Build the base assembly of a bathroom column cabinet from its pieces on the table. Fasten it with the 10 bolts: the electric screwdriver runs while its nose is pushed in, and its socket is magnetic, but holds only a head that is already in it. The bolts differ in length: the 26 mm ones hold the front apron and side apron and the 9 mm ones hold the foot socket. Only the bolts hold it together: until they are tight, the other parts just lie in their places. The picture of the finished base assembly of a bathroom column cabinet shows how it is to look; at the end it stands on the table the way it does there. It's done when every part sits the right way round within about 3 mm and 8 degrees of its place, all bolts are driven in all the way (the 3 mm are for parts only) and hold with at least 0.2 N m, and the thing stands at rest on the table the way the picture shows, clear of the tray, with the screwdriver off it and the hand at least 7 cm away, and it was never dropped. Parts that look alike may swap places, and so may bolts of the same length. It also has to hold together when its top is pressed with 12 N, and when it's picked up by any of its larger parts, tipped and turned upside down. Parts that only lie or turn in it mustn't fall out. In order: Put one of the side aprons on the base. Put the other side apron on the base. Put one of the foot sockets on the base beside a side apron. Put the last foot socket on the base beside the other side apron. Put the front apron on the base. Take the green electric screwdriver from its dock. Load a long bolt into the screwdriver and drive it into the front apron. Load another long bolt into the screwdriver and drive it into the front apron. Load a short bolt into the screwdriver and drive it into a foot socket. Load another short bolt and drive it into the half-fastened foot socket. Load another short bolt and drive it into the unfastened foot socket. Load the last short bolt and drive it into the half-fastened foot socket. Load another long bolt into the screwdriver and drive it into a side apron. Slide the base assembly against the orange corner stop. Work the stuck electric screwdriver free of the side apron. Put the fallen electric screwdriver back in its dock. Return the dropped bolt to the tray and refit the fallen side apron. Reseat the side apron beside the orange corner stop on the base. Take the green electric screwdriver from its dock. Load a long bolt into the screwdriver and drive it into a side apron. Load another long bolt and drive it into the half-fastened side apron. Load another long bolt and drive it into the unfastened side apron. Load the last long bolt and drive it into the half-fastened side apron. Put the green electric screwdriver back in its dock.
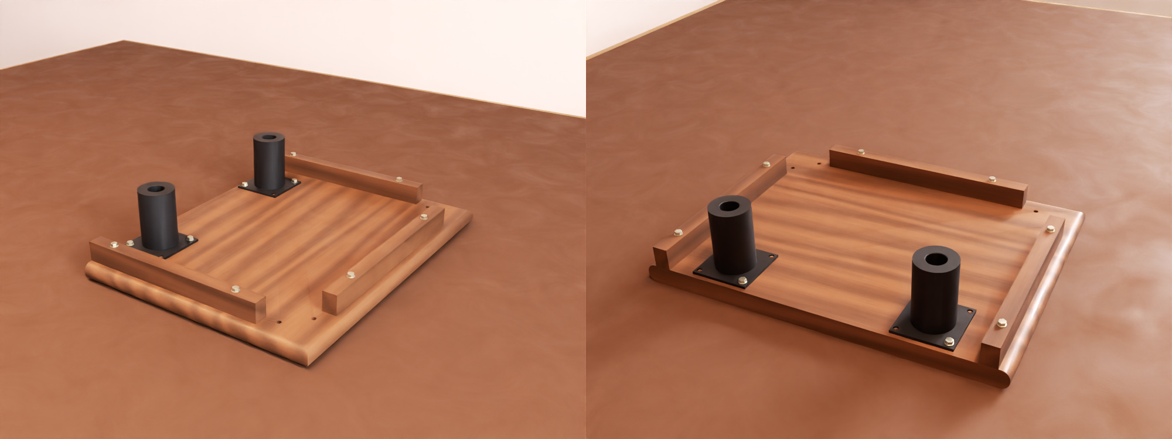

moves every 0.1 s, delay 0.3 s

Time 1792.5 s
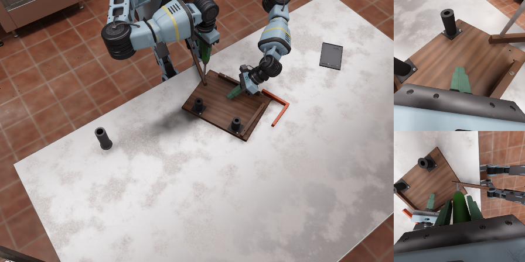C561 R510751476500600501437499578036e440702444 L537794453429567478495526596000e586740539

hold
hold
hold
hold
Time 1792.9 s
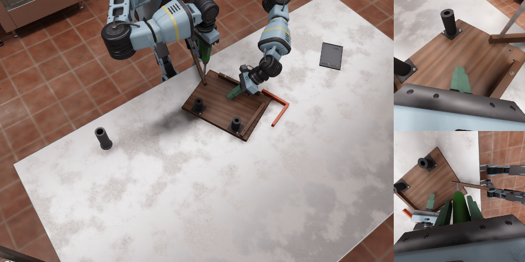C561 R510751476500600501437499578036e440702444 L537794453429567478495526596000e586740539

hold
hold
hold
hold
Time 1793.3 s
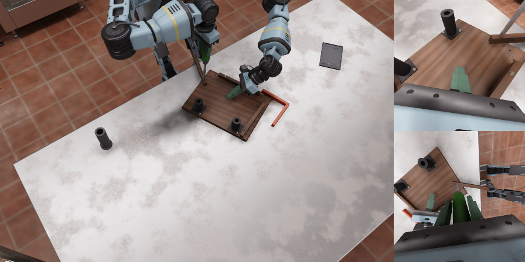C561 R510751476500600501437499578036e440702444 L537794453429567478495526596000e586740539

hold
hold
hold
hold
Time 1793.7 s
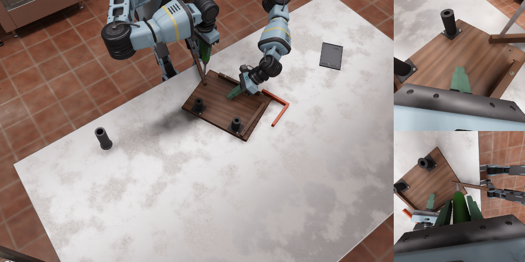C561 R510751476500600501437499578036e440702444 L537794453429567478495526596000e586740539

hold
hold
R501501498500500500530
hold
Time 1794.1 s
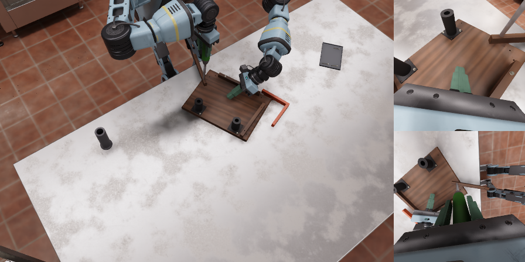C561 R510751476500600501437499578036e440702444 L537794453429567478495526596000e586740539

hold
hold
hold
hold
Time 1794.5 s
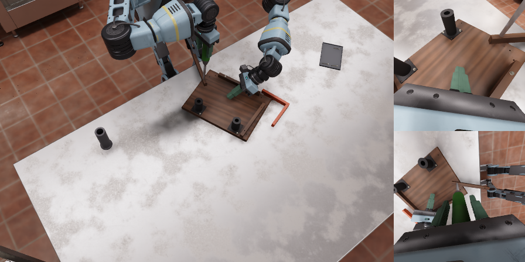C561 R510751476500600501437500578063e440702444 L537794453429567478495526596000e586740539

R501501498
R504501500
R506501502
R507501503
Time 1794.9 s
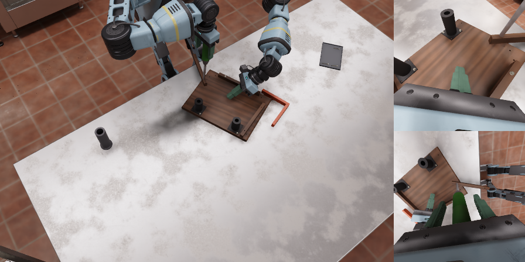C561 R510751476500600501437500578066e440702444 L537794453429567478495526596000e586740539

R506501502500501501500
R503501500500502501500
R501500499500502501500
R500501498501503500500
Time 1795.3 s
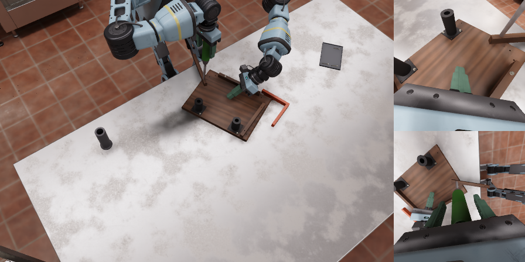C561 R512751478500600500437500578066e444702444 L537794453429567478495526596000e586740539

R501501498501503500500
hold
R501501498
hold
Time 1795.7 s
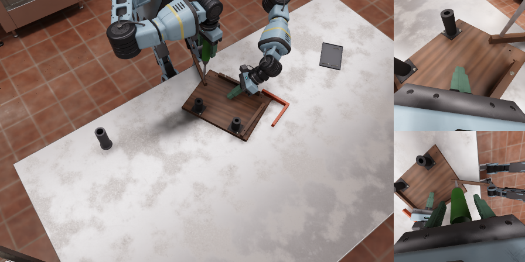C561 R512751478499600501441499580066e444702444 L537794453429567478495526596000e586740539

hold
hold
hold
hold
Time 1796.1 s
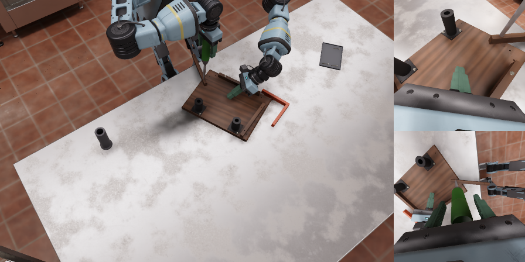C561 R513751478499600501441499581066e444702444 L537794453429567478495526596000e586740539

hold
hold
hold
hold
